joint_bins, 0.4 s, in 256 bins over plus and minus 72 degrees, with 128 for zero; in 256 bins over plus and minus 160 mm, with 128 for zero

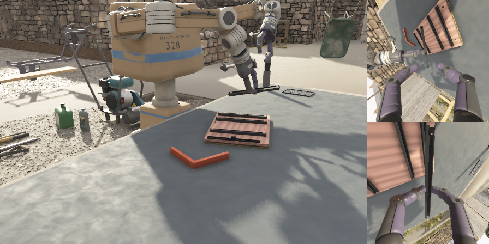R joints 99 24 -95 88 -53 13 57, 475 -42 911, 12 56 -82, -25 82 52, 7, tips 0 -11 145, 0 12 146. L joints 107 46 -88 109 -51 18 71, 436 98 1019, 19 -70 -69, 17 72 -67, 39, tips 0 28 146, 0 -28 147. Torso joints 424. Base. Camera 989 -1157 1196, -57 75 -33, 80 60 0

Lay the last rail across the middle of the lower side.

136 112 115 113 111 134 118 0 128 128 128 128 128 128 128 128 128 128 128 128 128 79 128 128 128 128 128 128 128 128 128 128
